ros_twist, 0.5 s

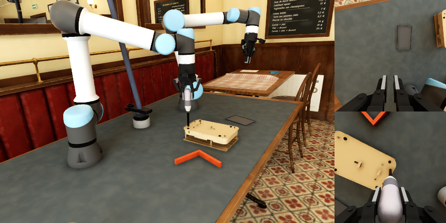R 334 -2 984, 0 -1 -100, -89 -45 1, 33. L 428 539 1092, -1 -26 -97, -29 -93 25, 11. Camera 913 -887 1257, -59 74 -32, 79 61 -6

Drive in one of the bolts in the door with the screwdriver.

right_twist: {linear: {x: 0.000, y: 0.000, z: 0.000}, angular: {x: 0.00, y: 0.00, z: 0.00}}
right_gripper: {position: 0.023}
left_twist: {linear: {x: 0.000, y: 0.000, z: 0.000}, angular: {x: 0.00, y: 0.00, z: 0.00}}
left_gripper: {position: 0.011}
